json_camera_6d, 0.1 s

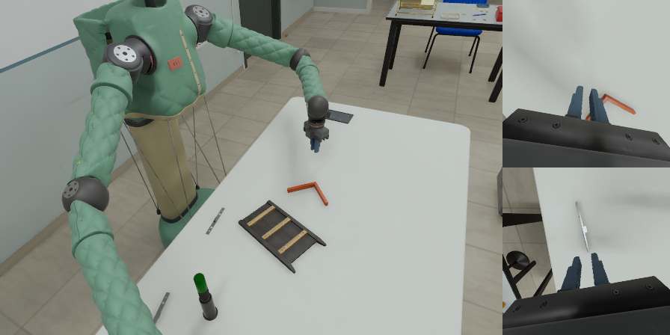R -169 537 738, 7 76 65, 24 -64 73, 20. L 279 -83 1429, 7 76 64, 52 52 -67, 14. Camera 1011, -8 -76 -65
{"right": {"position": [-0.169, 0.537, 0.738], "rotation": [-0.967, -0.105, 0.233, 0.245, -0.641, 0.727], "gripper": 0.020}, "left": {"position": [0.279, -0.083, 1.429], "rotation": [0.848, -0.387, 0.361, 0.524, 0.520, -0.674], "gripper": 0.014}}

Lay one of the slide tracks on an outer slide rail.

{"right": {"position": [-0.169, 0.541, 0.741], "rotation": [-0.967, -0.105, 0.233, 0.245, -0.641, 0.727], "gripper": 0.020}, "left": {"position": [0.280, -0.084, 1.428], "rotation": [0.848, -0.388, 0.361, 0.525, 0.520, -0.674], "gripper": 0.014}}
